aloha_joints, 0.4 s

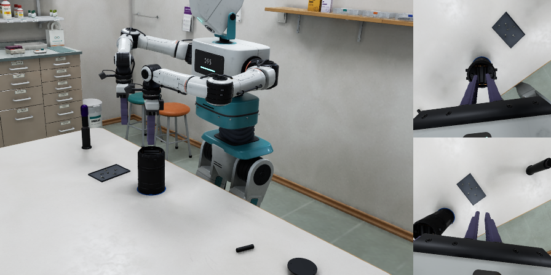R joints 104 43 -106 108 -82 81 94, 437 -183 214, 0 0 -100, -51 -86 0, 17. L joints 89 23 -88 99 -92 92 -128, 440 54 207, 2 -1 -100, -40 -92 0, 23. Torso joints 397. Base. Camera 1179 1447 805, -55 -76 -35, -82 57 4
[1.547, 0.395, -1.530, 1.721, -1.601, 1.599, -2.228, 0.18, 1.823, 0.746, -1.848, 1.882, -1.428, 1.418, 1.632, 0.13, 0.397, 0.000, 0.000, 0.000]

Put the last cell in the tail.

[1.549, 0.635, -1.532, 1.905, -1.617, 1.580, -1.743, 0.20, 1.820, 0.747, -1.849, 1.884, -1.431, 1.415, 1.633, 0.13, 0.399, 0.000, 0.000, 0.000]
